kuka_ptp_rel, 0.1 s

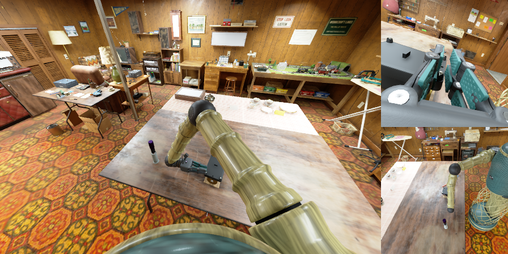R joints 96 -14 20 83 127 114 0, 585 -117 910, -37 -93 3, -93 37 1, 14. Torso joints 772. Camera 136 -5 1632, 77 -5 -63, -6 -100 0

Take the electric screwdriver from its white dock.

PTP_REL {A1 0.17, A2 -0.06, A3 0.08, A4 0.08, A5 0.10, A6 0.08, A7 -0.01}
